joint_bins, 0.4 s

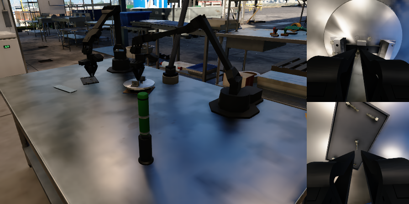R joints 20 0 127 0 53 -81, 342 -368 41, 0 0 -100, -98 -19 0, 12. L joints 70 34 70 -1 76 14, 233 -10 73, 1 -1 -100, -83 -55 -1, 8. Camera 915 945 438, -58 -71 -40, -77 64 -3

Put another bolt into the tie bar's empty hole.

126 132 130 128 122 134 48 128 128 128 128 127 128 0
